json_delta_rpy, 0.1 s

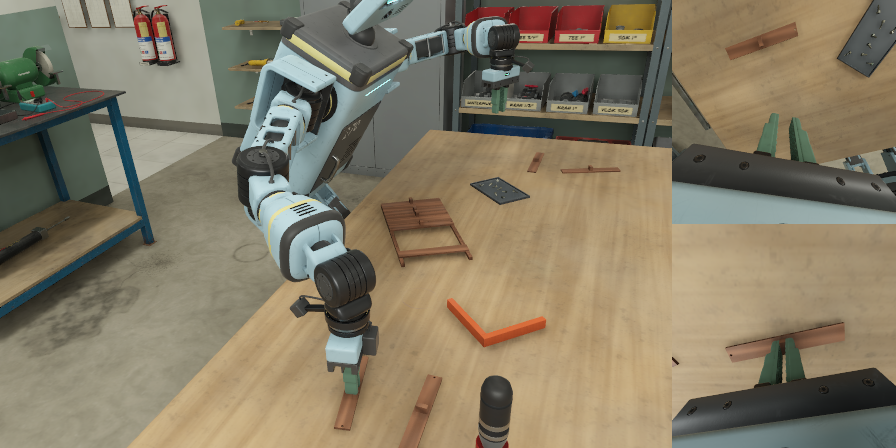R 421 -745 20, -1 0 -100, -23 97 0, 7. L 429 330 170, 0 0 -100, -51 -86 0, 17. Base. Camera 735 -1336 674, -42 78 -47, 90 44 -7

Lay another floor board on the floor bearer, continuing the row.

{"right": {"position": {"x": -0.9, "y": 3.2, "z": 12.1}, "rotation": {"roll": 0.0, "pitch": 0.0, "yaw": 0.5}, "grip": 0.00}}
